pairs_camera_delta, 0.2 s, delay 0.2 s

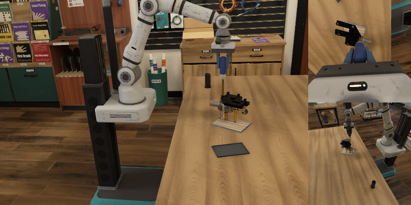R 351 -185 1559, 7 93 36, -93 -7 37, 34. Base. Camera 758, -7 -92 -38

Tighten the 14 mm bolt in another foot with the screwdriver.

position x=-1 y=+2 z=+0 grip=-33
